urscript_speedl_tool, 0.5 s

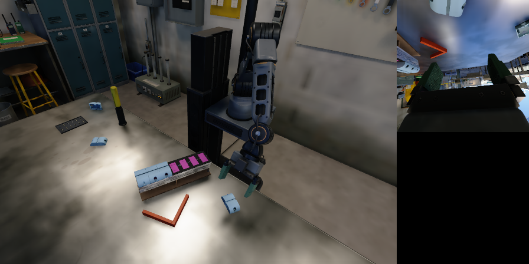R 135 560 429, -40 81 -42, 73 0 -68, 94. Base. Camera 1476, 1 62 79, 100 -2 0

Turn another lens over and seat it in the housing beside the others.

speedl(in_tool([0.121, -0.015, 0.115, 0.41, 0.00, 0.58]), a=5)
rq_move(0)
set_base([0.000, 0.000, 0.000])
